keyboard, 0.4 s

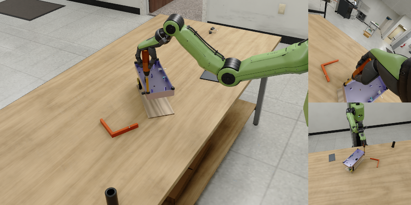R -57 650 1184, -8 100 0, -88 -7 47, 20, tips 15 30 124, 24 63 125, 6 67 125, -10 43 56. Base. Camera 937, -2 58 81, 100 4 0

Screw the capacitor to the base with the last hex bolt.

> r5 x15
